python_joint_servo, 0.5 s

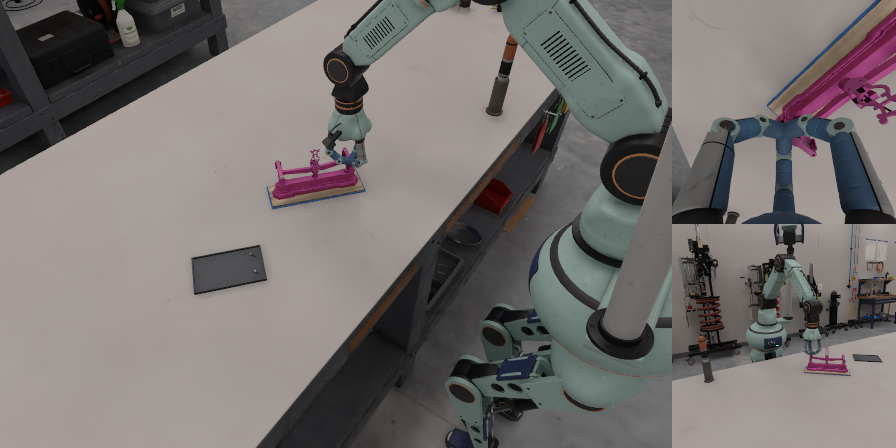R joints -4 37 93 -1 44 27, 509 35 81, -5 0 -100, 92 -39 -5, 0, tips 0 -6 132, 5 2 132, -4 3 131. Torso joints 253. Base. Camera -11 782 836, 41 -55 -73, -80 -60 -1
arm.servo_j([-0.065, 0.653, 1.615, -0.012, 0.764, 0.471])
arm.gripper.move(0.000)
arm.move_thumb(0.000, -0.006, 0.132)
arm.move_index(0.005, 0.002, 0.132)
arm.move_middle(-0.004, 0.003, 0.131)
torso.move(0.253)
base.move(0.000, 0.000, 0.000)

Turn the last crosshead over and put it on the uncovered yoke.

arm.servo_j([-0.058, 0.629, 1.611, -0.008, 0.788, 0.461])
arm.move_thumb(0.000, -0.004, 0.130)
arm.move_index(0.001, 0.001, 0.129)
arm.move_middle(-0.001, 0.001, 0.129)
